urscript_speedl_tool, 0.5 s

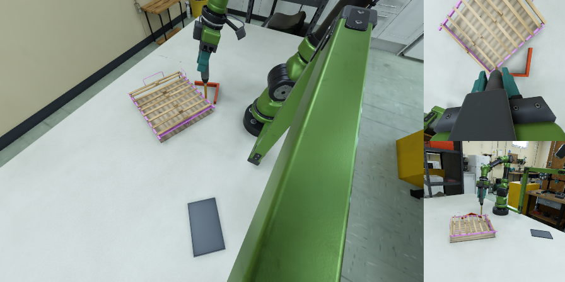R -37 311 479, -30 95 -2, -6 0 100, 34. Camera 528, 0 88 47, 100 0 0

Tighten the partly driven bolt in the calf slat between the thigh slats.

speedl(in_tool([0.013, 0.012, -0.018, 0.00, 0.00, 0.00]), a=5)
rq_move(255)
